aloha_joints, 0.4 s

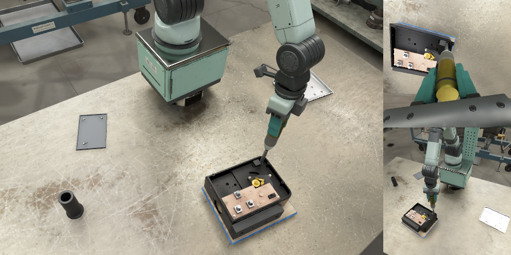R joints 2 25 6 117 -2 32 -10, 443 -2 244, 12 3 -99, -27 96 0, 34. Camera 662 -489 829, -46 40 -80, 57 82 8
[0.028, 0.435, 0.097, 2.037, -0.036, 0.556, -0.180, 0.36]

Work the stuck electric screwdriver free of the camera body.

[0.013, 0.447, 0.078, 2.004, -0.058, 0.580, -0.163, 0.00]
